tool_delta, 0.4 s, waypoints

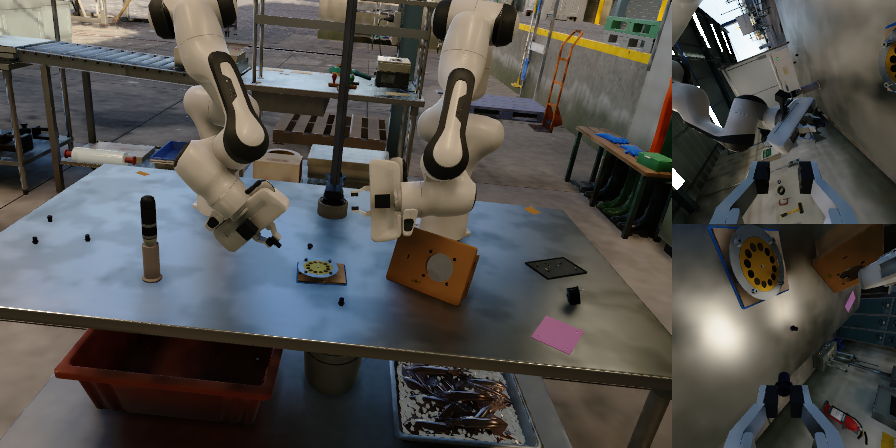R -104 557 1145, 74 68 -3, 66 -73 -20, 10. L 91 479 1230, -99 14 6, 11 93 -34, 24. Camera 1460, 3 40 91, 100 -9 0

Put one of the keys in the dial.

R559545512454518545490 L505499532506498501500
